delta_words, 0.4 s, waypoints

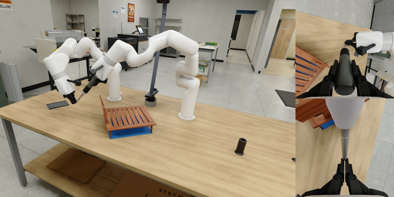R -441 464 1032, 43 90 -7, -17 0 -98, 2. L -296 322 1006, -62 78 10, -73 -62 29, 31. Camera 646, 2 38 92, 100 -5 0

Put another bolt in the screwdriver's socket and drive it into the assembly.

R right 1 up 3 tipaway 1 tipleft 4 close 2 L left 2 up 1 tipnear 11 cw 13 tipleft 2 close 31
